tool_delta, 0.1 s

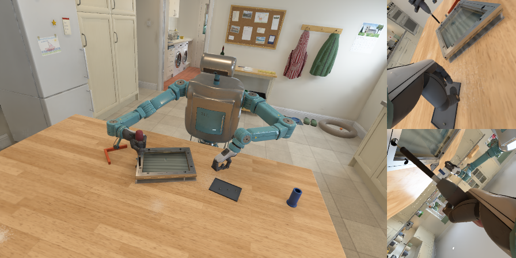R -184 532 736, 35 0 -94, 94 -5 35, 0, tips 35 63 103, 19 36 70, 5 35 69. L 217 687 814, 13 99 -4, 94 -11 34, 4, tips 18 -34 106, 18 -61 108, 6 -44 74. Base. Camera 1501, 5 48 87, 99 -10 0

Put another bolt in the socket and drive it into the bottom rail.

R499500500500501500500t499503499i502511486m500509489 L487503501496503481499t500500499i500500500m500500500
